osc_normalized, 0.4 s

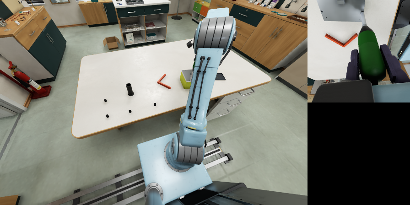R 521 -291 1021, -1 17 -99, -100 -9 -1, 36. Base. Camera 9 163 1407, 55 -17 -82, -30 -95 0

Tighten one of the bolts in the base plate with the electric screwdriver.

[0.000, 0.010, 0.000, 0.009, 0.006, 0.001, 0.26, 0.000, 0.000, 0.000]
